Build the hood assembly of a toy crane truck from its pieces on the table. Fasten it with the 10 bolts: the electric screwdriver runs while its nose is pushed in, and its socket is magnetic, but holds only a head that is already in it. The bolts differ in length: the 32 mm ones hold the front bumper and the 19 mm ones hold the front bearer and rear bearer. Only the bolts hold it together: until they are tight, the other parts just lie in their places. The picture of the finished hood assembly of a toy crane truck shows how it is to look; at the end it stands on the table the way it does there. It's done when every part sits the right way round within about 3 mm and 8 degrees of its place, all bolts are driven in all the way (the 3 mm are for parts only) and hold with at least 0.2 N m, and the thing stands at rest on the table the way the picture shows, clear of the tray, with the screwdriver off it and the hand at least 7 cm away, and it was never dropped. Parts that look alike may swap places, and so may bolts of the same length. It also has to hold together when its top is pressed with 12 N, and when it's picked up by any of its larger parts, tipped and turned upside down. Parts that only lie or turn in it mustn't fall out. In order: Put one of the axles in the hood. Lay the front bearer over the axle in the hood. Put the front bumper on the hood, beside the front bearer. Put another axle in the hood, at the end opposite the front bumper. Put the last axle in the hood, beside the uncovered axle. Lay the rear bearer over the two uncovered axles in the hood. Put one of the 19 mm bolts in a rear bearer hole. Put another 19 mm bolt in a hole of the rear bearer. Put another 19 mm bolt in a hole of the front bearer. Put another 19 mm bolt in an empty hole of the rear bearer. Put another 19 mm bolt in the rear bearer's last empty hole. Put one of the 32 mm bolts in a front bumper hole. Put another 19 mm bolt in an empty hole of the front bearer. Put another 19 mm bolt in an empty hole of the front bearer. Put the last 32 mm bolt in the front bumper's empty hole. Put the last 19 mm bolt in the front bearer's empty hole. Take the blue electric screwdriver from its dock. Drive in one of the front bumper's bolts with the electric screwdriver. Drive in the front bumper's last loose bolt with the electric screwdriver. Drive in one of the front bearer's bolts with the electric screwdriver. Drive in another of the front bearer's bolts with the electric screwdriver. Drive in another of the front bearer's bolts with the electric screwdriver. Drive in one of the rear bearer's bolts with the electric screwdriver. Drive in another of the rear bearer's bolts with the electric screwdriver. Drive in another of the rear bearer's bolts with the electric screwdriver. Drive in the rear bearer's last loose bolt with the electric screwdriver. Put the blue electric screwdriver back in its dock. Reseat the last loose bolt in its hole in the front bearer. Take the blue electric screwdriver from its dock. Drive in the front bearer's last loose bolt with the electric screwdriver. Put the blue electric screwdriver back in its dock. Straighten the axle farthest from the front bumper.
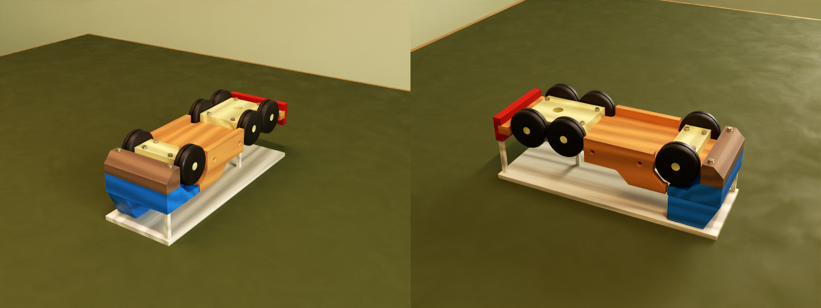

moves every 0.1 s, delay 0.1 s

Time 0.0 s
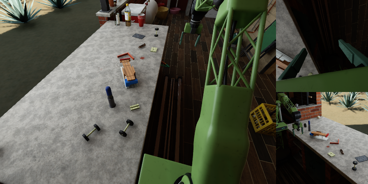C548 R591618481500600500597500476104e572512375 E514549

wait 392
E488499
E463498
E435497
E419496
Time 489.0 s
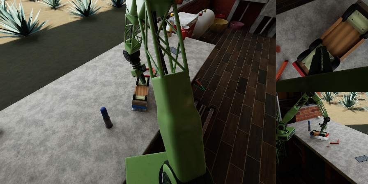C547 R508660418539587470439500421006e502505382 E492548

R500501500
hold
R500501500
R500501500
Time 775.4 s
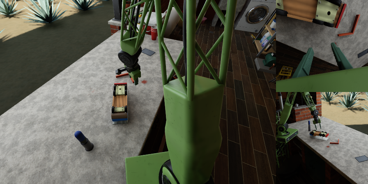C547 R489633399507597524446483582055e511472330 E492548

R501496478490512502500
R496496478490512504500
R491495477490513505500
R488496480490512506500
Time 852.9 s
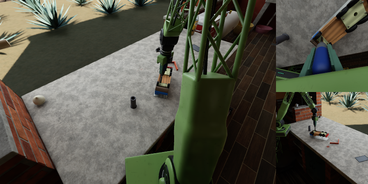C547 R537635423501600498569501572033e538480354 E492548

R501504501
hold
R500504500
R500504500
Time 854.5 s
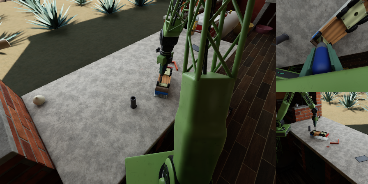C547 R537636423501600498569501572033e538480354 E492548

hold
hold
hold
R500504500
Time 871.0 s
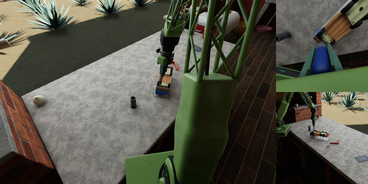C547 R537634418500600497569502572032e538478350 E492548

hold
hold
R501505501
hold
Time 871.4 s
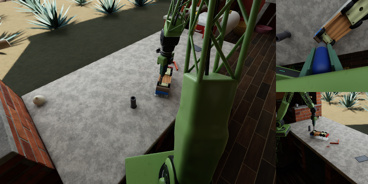C547 R537634418500600497569502572032e538478350 E492548

R501504501
hold
hold
hold
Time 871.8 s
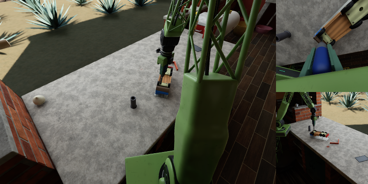C547 R537634418500600497569502572032e538478350 E492548

hold
R501505501
hold
R501504501
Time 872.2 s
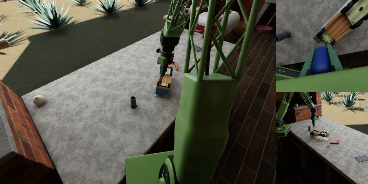C547 R537634418500600497569502572032e538478350 E492548

hold
hold
hold
R501505501
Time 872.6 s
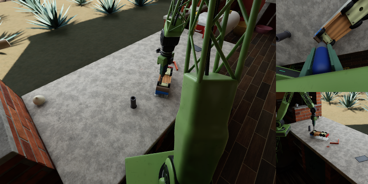C547 R537634418500600497569502572032e538478350 E492548

hold
hold
R501504501
hold
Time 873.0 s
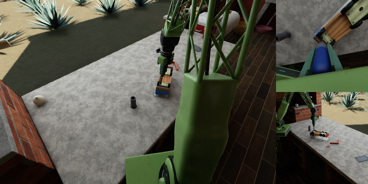C547 R537634418500600497569502572032e538478350 E492548

hold
R501505501
hold
hold
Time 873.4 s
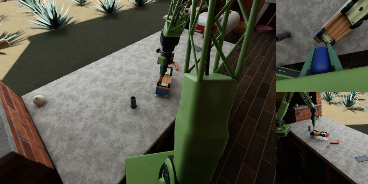C547 R537634418500600497569502572032e538478350 E492548

R501504501
hold
hold
hold
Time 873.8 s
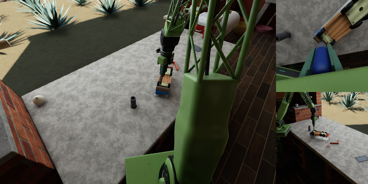C547 R537634418500600497569502572032e538478350 E492548

hold
hold
hold
hold
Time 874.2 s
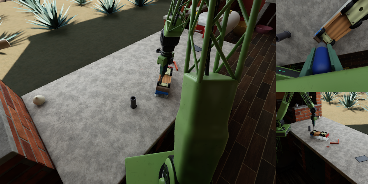C547 R537634418500600497569502572032e538478350 E492548

hold
R501505502
hold
R501504501
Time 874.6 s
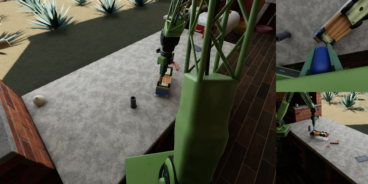C547 R537634418500600497569502572032e538478351 E492548

hold
hold
hold
hold
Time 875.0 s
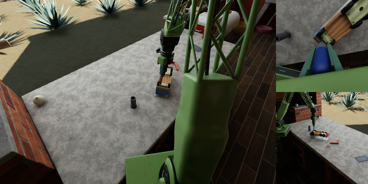C547 R537634418500600497569502572032e538478350 E492548

hold
hold
hold
hold
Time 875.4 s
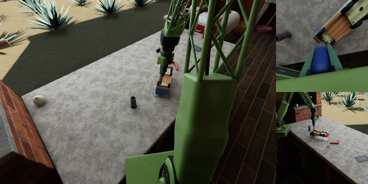C547 R537634418500600497569502572032e538478350 E492548

hold
hold
R501505501
hold
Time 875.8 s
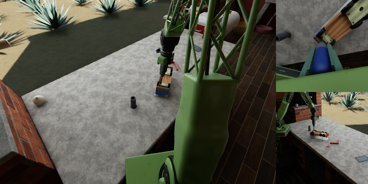C547 R537634418500600497569502572032e538478350 E492548

hold
hold
R501504502
hold
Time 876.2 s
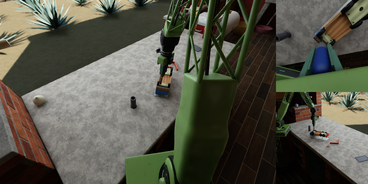C547 R537634418500600497569502572032e538478350 E492548

hold
R501505501
hold
hold
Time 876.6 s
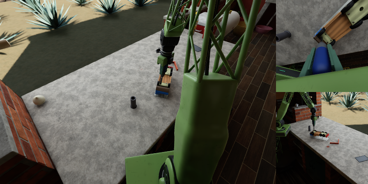C547 R537634418500600497569502572032e538478350 E492548

hold
hold
hold
hold
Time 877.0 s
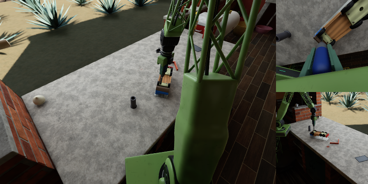C547 R537634418500600497569502572032e538478350 E492548

hold
R501504502
hold
hold
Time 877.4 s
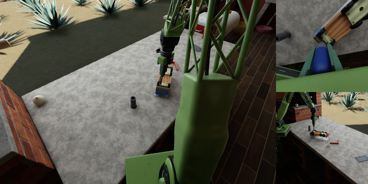C547 R537634418500600497569502572032e538478351 E492548

hold
R501505501
hold
hold
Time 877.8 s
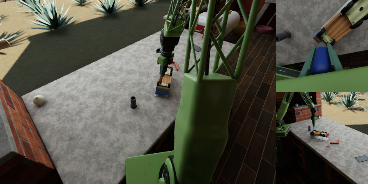C547 R537634418500600497569502572032e538478350 E492548

hold
hold
hold
hold
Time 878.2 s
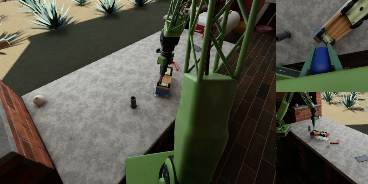C547 R537634418500600497569502572032e538478350 E492548

hold
hold
hold
R501504501
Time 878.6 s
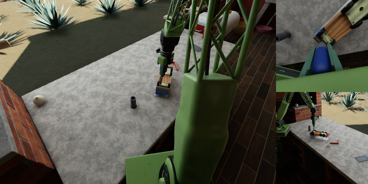C547 R537634418500600497569502572032e538478350 E492548

hold
hold
hold
hold
R501505502
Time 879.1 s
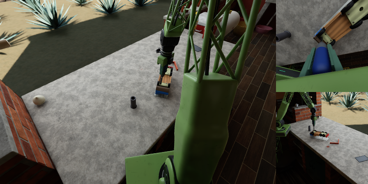C547 R537634418500600497569502572032e538478350 E492548

hold
R501504501
hold
hold
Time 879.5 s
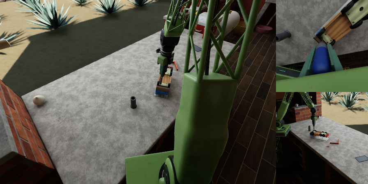C547 R537634418500600497569502572032e538478350 E492548

hold
hold
hold
hold
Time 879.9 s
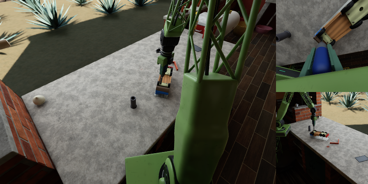C547 R537634418500600497569502572032e538478350 E492548

hold
R501505501
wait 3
R501506501
hold
hold
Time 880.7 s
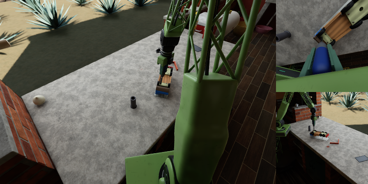C547 R537634418500600497569502572032e538478350 E492548

R501505502
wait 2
R501506501
hold
R501505501
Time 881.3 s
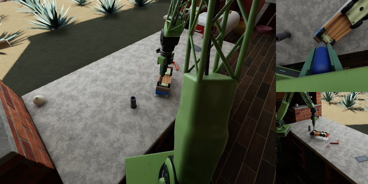C547 R537634418500600497569502572032e538478351 E492548

hold
hold
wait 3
R501506501
hold
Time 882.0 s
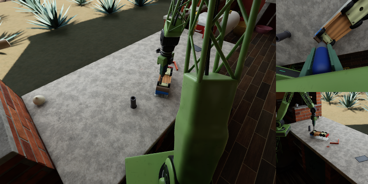C547 R537634418500600497569502572032e538478351 E492548

hold
R501505502
hold
hold
R501505501
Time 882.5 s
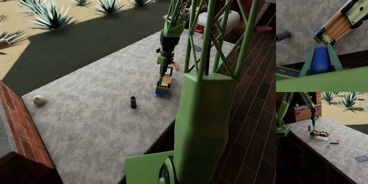C547 R537634418500600497569502572032e538478351 E492548

hold
hold
hold
hold
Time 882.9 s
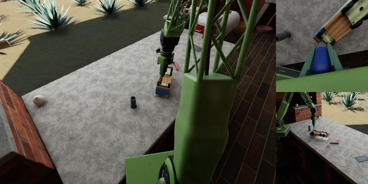C547 R537634418500600497569502572032e538478351 E492548

hold
R501502501
R501498501
R501491501
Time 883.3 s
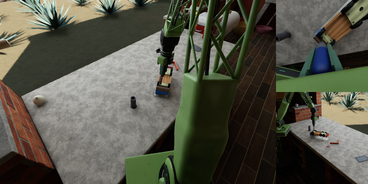C547 R537633418500600497569502572032e538478350 E492548

R501485501
R500486500
R500492500
R500497501
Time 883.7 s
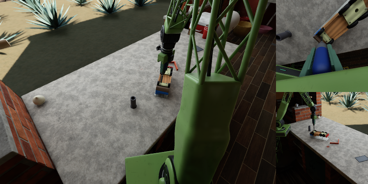C547 R537629418501600498569501572032e538476346 E492548

hold
hold
hold
hold
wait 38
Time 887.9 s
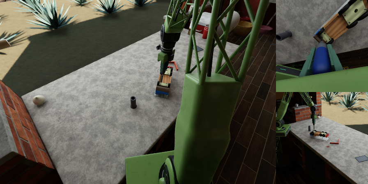C547 R537628418501600498569501572032e538476346 E492548

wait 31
R499501499
R498502499
R498503499
R500504499
R500504500
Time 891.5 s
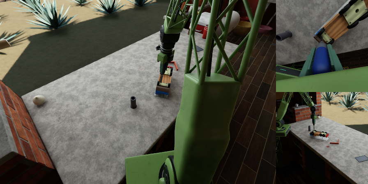C547 R537630418501600498569501572032e538476347 E492548

R500503500
R500503500
R500504500
R500504501
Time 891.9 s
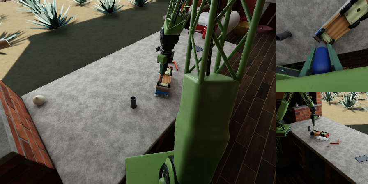C547 R537632418501600498569501572032e538477348 E492548

R500503500
R500503500
R500503500
R501503501
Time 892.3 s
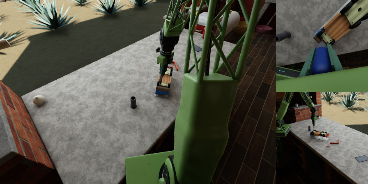C547 R537633418501600497569501572032e538478350 E492548

R502502501
hold
R501502501
R501503501
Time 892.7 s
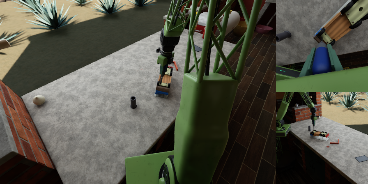C547 R537633418500600497569502572032e538478350 E492548

hold
hold
hold
hold
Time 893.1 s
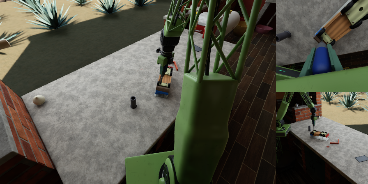C547 R537634418500600497569502572032e538478350 E492548

R501503501
hold
hold
hold
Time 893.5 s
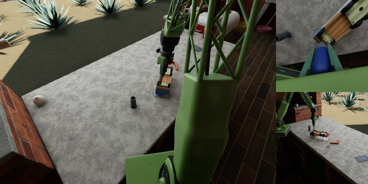C547 R537634418500600497569502572032e538478350 E492548

hold
hold
R501503501
hold
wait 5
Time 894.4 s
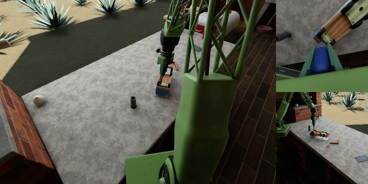C547 R537634418500600497569502572032e538478350 E492548

hold
R501503501
hold
hold
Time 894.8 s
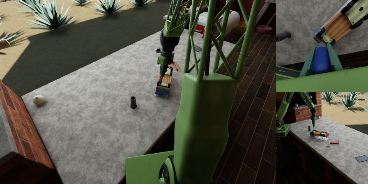C547 R537634418500600497569502572032e538478350 E492548

hold
hold
hold
hold
